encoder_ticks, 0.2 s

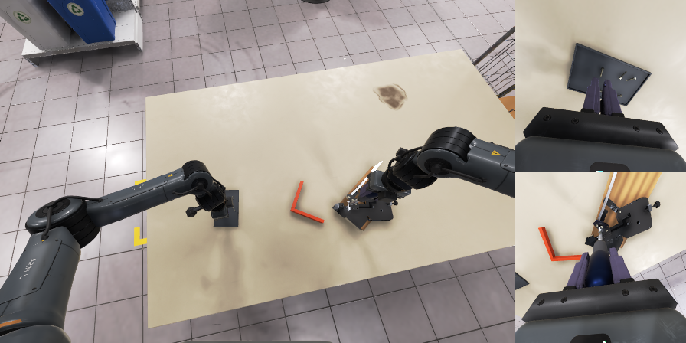R joints 102 64 -126 115 -65 -6 -27, 394 -359 198, 1 -1 -100, -26 -97 1, 35. L joints 50 33 -84 96 -72 -34 67, 372 125 44, 1 -5 -100, 98 19 0, 9. Torso joints 505. Base. Head 0 69. Camera 216 0 852, 36 0 -93, 0 -100 0
3210,2777,619,3356,1303,1980,1739,35,2612,2418,1088,3143,1232,1665,2806,9,505,0,0,2048,2049,2831

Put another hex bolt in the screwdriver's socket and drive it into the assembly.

3211,2778,619,3356,1302,1981,1739,0,2612,2418,1088,3143,1232,1666,2806,9,505,0,0,2048,2049,2831
